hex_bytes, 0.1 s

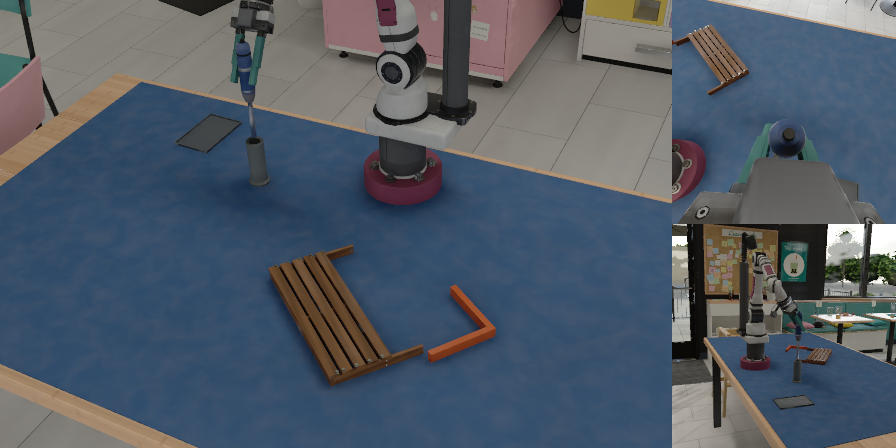R -238 865 1610, -21 80 -56, -94 0 34, 30. Camera 1130, -3 61 79, 100 6 0

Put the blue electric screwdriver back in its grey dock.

7977FB88A800800800FE5
